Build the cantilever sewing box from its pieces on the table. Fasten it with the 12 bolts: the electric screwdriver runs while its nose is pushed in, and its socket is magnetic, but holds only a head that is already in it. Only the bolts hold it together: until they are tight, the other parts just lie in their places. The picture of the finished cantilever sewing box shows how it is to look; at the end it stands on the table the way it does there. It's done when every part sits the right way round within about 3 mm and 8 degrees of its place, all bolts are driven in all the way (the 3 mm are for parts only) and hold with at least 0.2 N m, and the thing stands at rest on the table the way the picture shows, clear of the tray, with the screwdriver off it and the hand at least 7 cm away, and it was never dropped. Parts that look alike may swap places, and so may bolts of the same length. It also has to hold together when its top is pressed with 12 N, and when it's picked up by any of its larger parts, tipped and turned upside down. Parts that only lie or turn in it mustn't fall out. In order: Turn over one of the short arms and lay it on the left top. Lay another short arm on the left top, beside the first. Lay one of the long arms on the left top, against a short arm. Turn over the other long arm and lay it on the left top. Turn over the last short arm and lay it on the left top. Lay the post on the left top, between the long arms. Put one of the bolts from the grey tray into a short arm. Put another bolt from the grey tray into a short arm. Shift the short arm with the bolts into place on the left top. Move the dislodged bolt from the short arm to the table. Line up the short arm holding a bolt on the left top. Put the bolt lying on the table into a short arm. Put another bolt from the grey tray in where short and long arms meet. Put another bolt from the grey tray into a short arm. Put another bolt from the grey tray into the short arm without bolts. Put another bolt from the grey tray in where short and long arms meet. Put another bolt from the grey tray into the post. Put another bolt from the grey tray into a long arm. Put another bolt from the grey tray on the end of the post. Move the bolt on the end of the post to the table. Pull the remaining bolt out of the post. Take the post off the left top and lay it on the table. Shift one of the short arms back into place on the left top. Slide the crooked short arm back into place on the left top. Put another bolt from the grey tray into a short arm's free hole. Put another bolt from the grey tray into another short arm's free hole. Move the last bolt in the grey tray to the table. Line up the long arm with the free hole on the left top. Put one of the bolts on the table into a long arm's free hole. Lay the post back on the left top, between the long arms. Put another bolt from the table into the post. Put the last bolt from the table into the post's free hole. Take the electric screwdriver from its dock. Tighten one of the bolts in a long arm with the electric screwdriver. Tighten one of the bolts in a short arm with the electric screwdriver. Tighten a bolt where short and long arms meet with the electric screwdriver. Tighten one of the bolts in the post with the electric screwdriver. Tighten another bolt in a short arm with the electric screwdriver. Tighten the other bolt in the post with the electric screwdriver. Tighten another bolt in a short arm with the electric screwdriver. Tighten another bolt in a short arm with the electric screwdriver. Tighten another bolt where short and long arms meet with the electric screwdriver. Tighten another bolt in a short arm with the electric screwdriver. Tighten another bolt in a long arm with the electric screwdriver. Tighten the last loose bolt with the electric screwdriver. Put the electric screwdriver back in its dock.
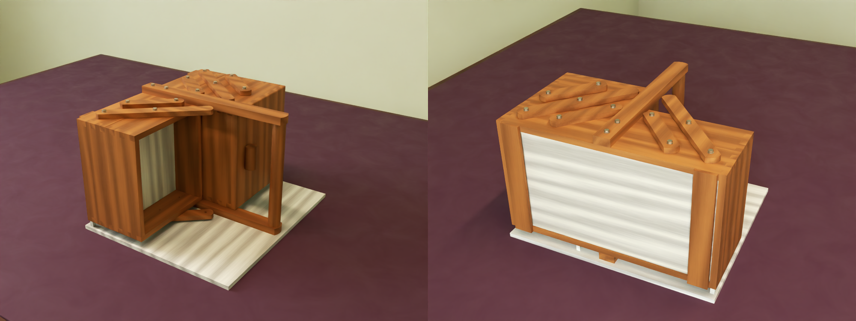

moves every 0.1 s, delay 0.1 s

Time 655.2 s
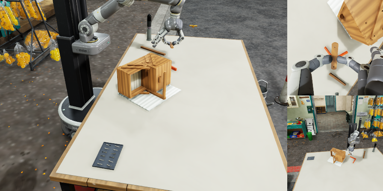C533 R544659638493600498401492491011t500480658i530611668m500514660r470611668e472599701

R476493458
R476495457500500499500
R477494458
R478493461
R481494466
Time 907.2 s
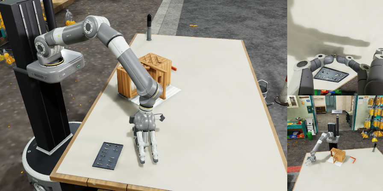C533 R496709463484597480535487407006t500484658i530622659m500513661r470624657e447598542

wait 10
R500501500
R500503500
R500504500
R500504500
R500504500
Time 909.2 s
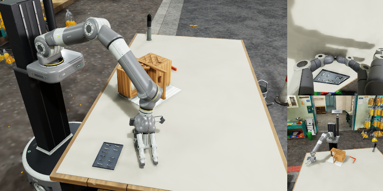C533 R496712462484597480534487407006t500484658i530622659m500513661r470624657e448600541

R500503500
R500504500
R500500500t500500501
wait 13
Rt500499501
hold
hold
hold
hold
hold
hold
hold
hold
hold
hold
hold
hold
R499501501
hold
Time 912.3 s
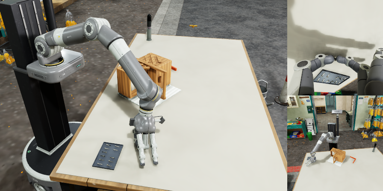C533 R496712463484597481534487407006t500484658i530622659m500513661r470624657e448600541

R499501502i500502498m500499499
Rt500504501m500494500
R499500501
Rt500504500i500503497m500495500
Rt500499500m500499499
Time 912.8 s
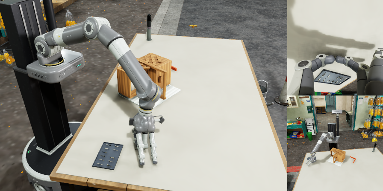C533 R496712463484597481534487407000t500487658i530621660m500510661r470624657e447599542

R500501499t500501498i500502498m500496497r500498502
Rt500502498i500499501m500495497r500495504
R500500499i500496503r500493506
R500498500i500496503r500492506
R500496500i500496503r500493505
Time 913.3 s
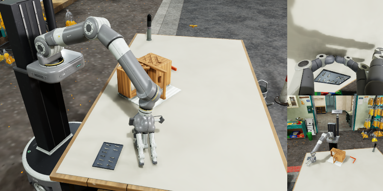C533 R496712463484597481534487407000t500487658i530619662m500509660r470620660e447600542

R500493500i500495504r500492505
R500490500i500494504r500494504
R500488500i500496503r500496503
R500489500i500499501r500497503
R500491500i500498501r500496503
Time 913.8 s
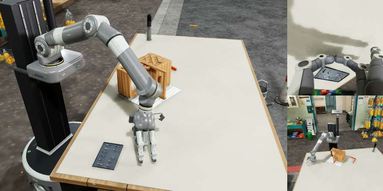C533 R496708463485597480534487407000t500487658i530611668m500508660r470611667e447597543

R500493499i500499500r500495503
Ri500501499
Ri500498501
Ri500496502
Ri500496502
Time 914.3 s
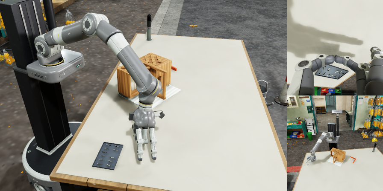C533 R496705463485597480534487407000t500487658i530611668m500508660r470605671e446596543

Ri500496502
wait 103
Ri500501500r500501500
R500499501i500502499m500498499r500502499
R500497502t500502499i500503498r500503498
R500494505501500500500i500503498r500503498
R502489512502499500500i500503498r500503498
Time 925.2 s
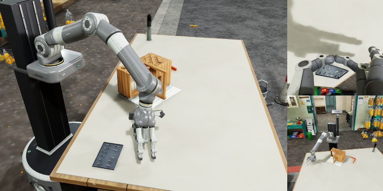C533 R496704464485597481534487407000t500487658i530607670m500508660r470607669e446595543

R505484521503498500500i500503498r500503498
R507481530504497500500i500503498
R508480536505497500500r500502499
R508479540505497500500r500502499
R509478542506496501500i500501499
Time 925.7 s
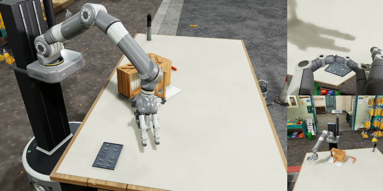C533 R499695479486598486539493408000t500487658i530611667m500508660r470611667e444587549

R510478543506496501500
R511478543506497501500
R511478544506497501500i500501500
R511479544506496501500
R510479543506496501500
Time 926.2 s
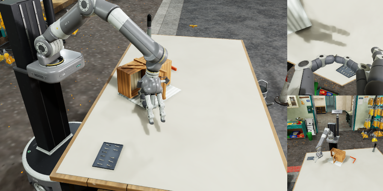C533 R505682503486599495545502411000t500487658i530613666m500508660r470612666e441577559

R509479543507496501500
R509478544507496501500
R509478543506496501500
R509478544506496502500
R510477543506496502500
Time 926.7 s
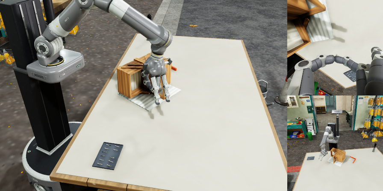C533 R511670528485599505552513416000t500487658i530613667m500508660r470612666e438570567

R511478543506496502500
R510478543506496502500
R511479543506495502500
R511480543506495502500
R510481544506496502500
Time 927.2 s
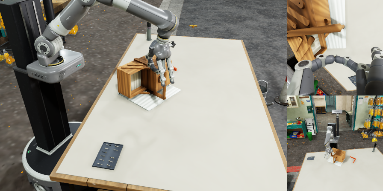C533 R517658553481597514559523422000t500487658i530613667m500508660r470612666e438569573

R509481543506496502500
R509483543506495502500
R510488542506495502500
R510493544506496503500
R510498543506496503500
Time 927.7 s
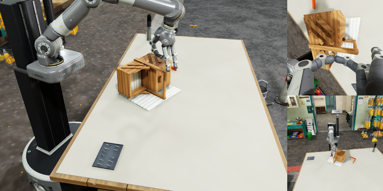C533 R522649577476594522564533431000t500487658i530613667m500508660r470612666e441571579

R509507537505496502500
R507515527504497501500
R504520517503498501500
R502522509
R501517504
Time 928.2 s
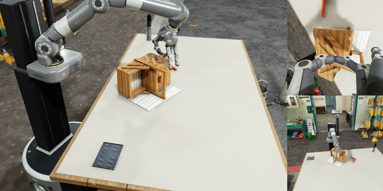C533 R526656593471592527567540437000t500487658i530613667m500508660r470612666e448579583

R500511502
R500505500
R501502500
hold
hold
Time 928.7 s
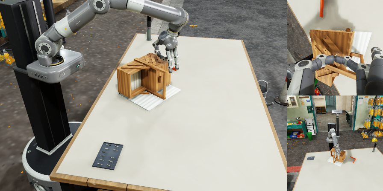C533 R527660594471592527567540437000t500487658i530613667m500508660r470612666e449580583

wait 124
R500503500
R500505500
R500504500
hold
hold
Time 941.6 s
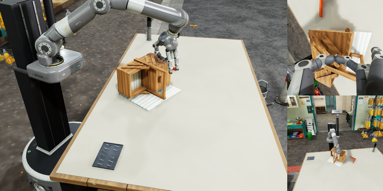C533 R527662594471592528567540437000t500487658i530613667m500508660r470612666e449580583

hold
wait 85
R500502500
R500503500
R500503500
hold
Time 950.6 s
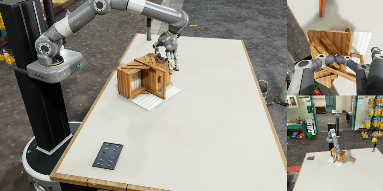C533 R527663594471592528567540437000t500487658i530613667m500508660r470612666e449580583

hold
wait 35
R500502499
R500503499
R500503500
hold
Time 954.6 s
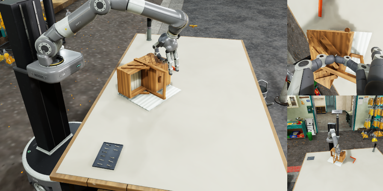C533 R527664594471592528567540437000t500487658i530613667m500508660r470612666e449581583

hold
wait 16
Rt500501500m500499500
Rt500499500m500501500
Rt500498500m500502500
Rt500497500m500503500
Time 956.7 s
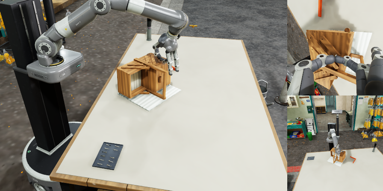C533 R527664594471592528567540437000t500487658i530613667m500508660r470612666e450581583

Rt500499500i500504497m500504500r500504497
Ri500508494r500508494
Ri500509493r500510493
Ri500508494r500508494
Ri500505496r500505496
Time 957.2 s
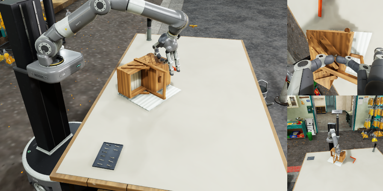C533 R527664594471592528567540437003t500486658i530620661m500512660r470621660e450581583

Ri500503497r500502498
Rr500501499
Rr500501499
Rr500503497
hold
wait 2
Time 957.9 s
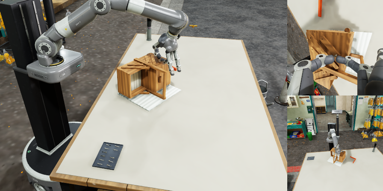C533 R527664594471592528567540437003t500486658i530624657m500512660r470622659e450581583

Rr500504496
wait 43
R500499500t500498500m500502500
R500498499
R500496499
R501495499
R501493499
R500492499501500500500
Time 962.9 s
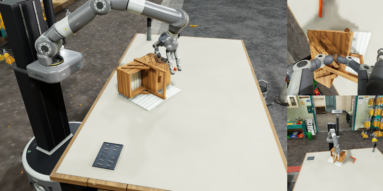C533 R527662594471592527567540437007t500484658i530624657m500514660r470622659e449581583

R500492500
R500495500
hold
hold
hold
hold
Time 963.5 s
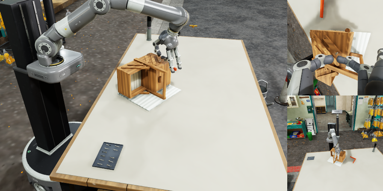C533 R527659594471592528567540437007t500484658i530624657m500514660r470622659e449580583

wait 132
R499499500
R500495500
R500490500
R499483498
R498477495499501500500t500501500r500503498
R495476488499503499500m500499500r500504496
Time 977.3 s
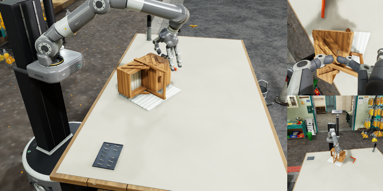C533 R527655594471592528567540437007t500484658i530624657m500514660r470622659e448579583

R491480480499505499500r500502498
R486487470498507499500
R483495462497508498500
R481502457496509498500
R481507455495510499500
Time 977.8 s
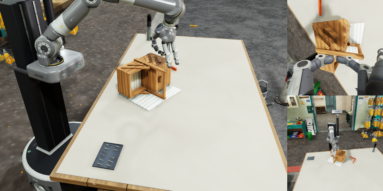C533 R521646580477593528561536429006t500485658i530624657m500513660r470625657e440570579

R483512455494510499500
R484516454494510499500
R483518456494510500500
R484519457494509500500
R484521457494509500500
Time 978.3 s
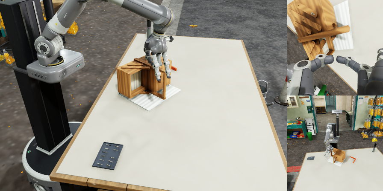C533 R511654555484596522546527415005t500485658i530624657m500513660r470625657e432563573

R484521456494509501500
R483520457494509501500
R482520459494509500500
R482520459493509501500
R483520459493509501500
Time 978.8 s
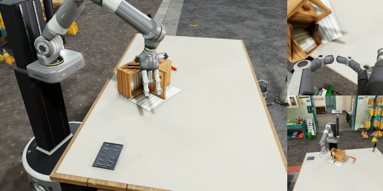C533 R502665530486598514530518406005t500485658i530624657m500513660r470625657e431564568

R484520458494509501500
R482519458494509501500
R482520456494509502500
R482519456495509502500
R483520456495509502500
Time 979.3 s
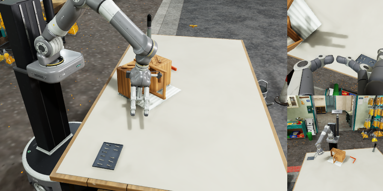C533 R491677506484599506512508401005t500485658i530624657m500513660r470625657e434568561

R483520457494509502500
R484521458494508502500
R485520458494508502500
R485520457495508503500
R485520457495509503500
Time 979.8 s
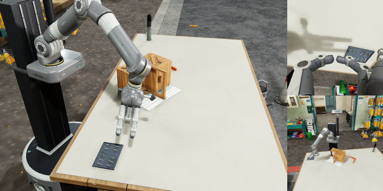C533 R482688482480598500495499400005t500485658i530624657m500513660r470625657e438578551

R484521457495509503500
R484521459496508503500
R484521460497508502500
R485520463498508502500
R488519470499506502500
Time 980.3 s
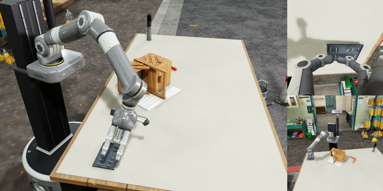C533 R473700458474596497478491403005t500485658i530624657m500513660r470625657e441594537

R492517478499504501500
R495512487499503500500
R498507494
R499504497
hold
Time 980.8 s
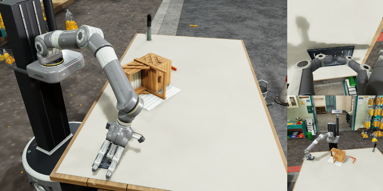C533 R468708448471596499471490405005t500485658i530624657m500513660r470625657e441606528

hold
hold
hold
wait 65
R500501500
R500503499500498500500
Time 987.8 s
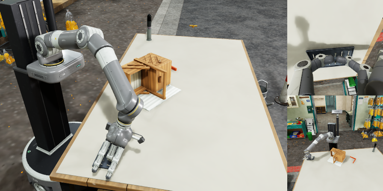C533 R468708447471596498471490405005t500485658i530624657m500513660r470625657e441606528

R500505498500497500500
R500505499
R500504500
R501503500
R500503500
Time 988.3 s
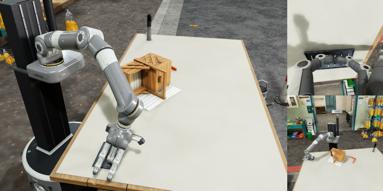C533 R468710447471596498473490404005t500485658i530624657m500513660r470625657e441607528

R500503500
R500503500
R500503500
R500503500
R500500500t500499500
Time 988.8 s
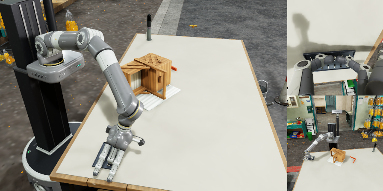C533 R468712447472596498473490404005t500485657i530624657m500513660r470625657e441608527

Rt500499501
hold
hold
hold
hold
hold
hold
hold
hold
Rt500499501
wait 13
Rt500498501
hold
R500500501
R500500502
R501500503
R501500504
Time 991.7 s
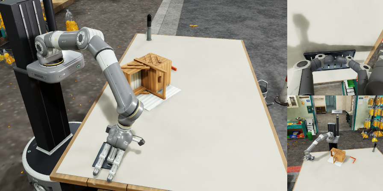C533 R468711447472596498473490404006t500484658i530624657m500513660r470625657e441608528

R501501504
R500501504t500501500m500499500
R500500503t500505500m500496500
hold
Rt500505500m500495500
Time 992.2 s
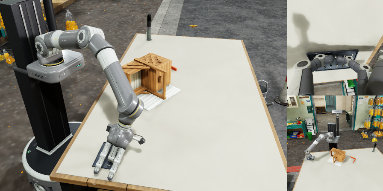C533 R469711449472596498473490404004t500485658i530624657m500512660r470625657e442606529

Rt500504500m500496500
Rt500500499i500499501m500498499r500499501
Rt500501498i500493506m500497497r500493506
R500500500
R500498500t500503499i500492506m500495498r500493506
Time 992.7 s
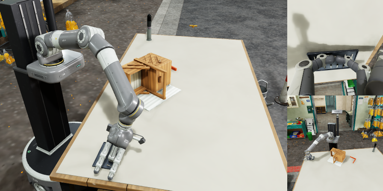C533 R469711449472596498473490404000t500487658i530623658m500510660r470623658e442606529

R500495500t500503499i500492506r500492506
R500493500i500492506r500493505
R500491500i500492505
R500489500i500493504r500495503
R500489500i500495503r500495503
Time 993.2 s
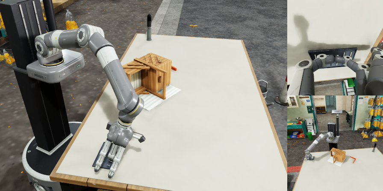C533 R469709449472596498473490404000t500488658i530611668m500508660r470612667e441605530

R500490500r500495503
R500493500r500496502
Ri500499501
hold
hold
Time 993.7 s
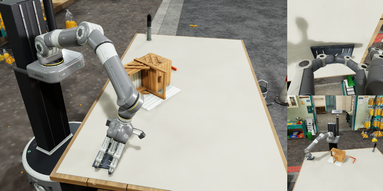C533 R469704449472596498473490404000t500488658i530606671m500508660r470605671e441603530

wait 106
Ri500501499m500497499r500502499
R500498502i500503498r500503499
R501495504500499500500m500498499r500504498
R504491510500497499500i500504498
R506488519500495498500i500503498r500502498
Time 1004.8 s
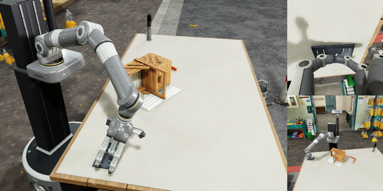C533 R469703450472596498474490404000t500488658i530607670m500508660r470609669e441601531

R509484530500493498500t500502499i500503498r500502498
R513481539501491498500
R515480544501490498500r500502499
R514480544501489497500i500501499
R513479544501489497500i500501499
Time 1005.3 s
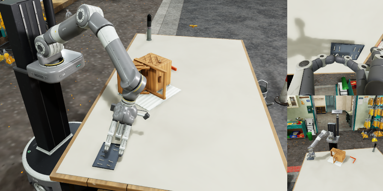C533 R475695467477597494488491401000t500488658i530611667m500508660r470611667e440585545

R514479543501489497500r500501500
R515479543502489498500
R515479543503489498500
R514479542504489498500i500501500r500500499
R514479543504490498500r500501499
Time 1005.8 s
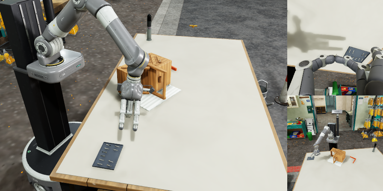C533 R484683492484598492509493401000t500488658i530612667m500508660r470613666e434569560

R514479544505490498500r500501499
R514479545507489499500r500501500
R513478544507490499500i500501499r500499501
R514478543507490499500
R514478544508489500500i500501499r500501499
